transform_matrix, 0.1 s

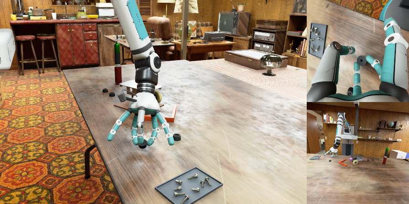R 493 -174 40, -28 -47 -84, 43 72 -54, 41, tips 0 -25 144, 93 -30 143, 20 22 145, -20 22 145, -92 -30 144. Base. Camera 230 -858 437, 38 86 -35, 92 -40 0
matrix: -0.861 0.426 -0.277 0.493 0.508 0.724 -0.466 -0.174 0.002 -0.542 -0.840 0.040; gripper: 0.041; thumb: 0.000 -0.025 0.144; index: 0.093 -0.030 0.143; middle: 0.020 0.022 0.145; ring: -0.020 0.022 0.145; little: -0.092 -0.030 0.144
base: 0.000 0.000 0.000

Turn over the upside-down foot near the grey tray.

matrix: -0.860 0.481 -0.169 0.490 0.510 0.816 -0.271 -0.177 0.007 -0.319 -0.948 0.034; gripper: 0.026; index: 0.090 -0.029 0.144; middle: 0.016 0.021 0.144; ring: -0.016 0.021 0.144; little: -0.090 -0.029 0.145
